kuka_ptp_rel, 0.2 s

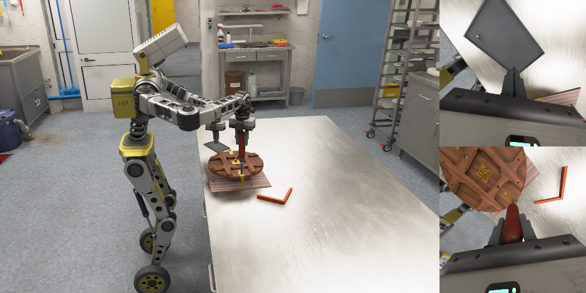R joints 85 55 -82 94 87 -94 -22, 474 -293 247, 0 0 -100, 87 -50 0, 31. L joints 41 41 -63 104 -123 83 115, 399 158 56, 3 -12 -99, 88 -47 9, 2. Torso joints 456. Base. Camera 214 -1779 926, 10 90 -42, 99 -11 -1

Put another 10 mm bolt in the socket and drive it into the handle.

R: GRIP(0.0)
L: PTP_REL {A1 -0.28, A2 1.85, A3 0.96, A4 -0.87, A5 6.73, A6 -7.06, A7 -19.56}
L: GRIP(0.0)
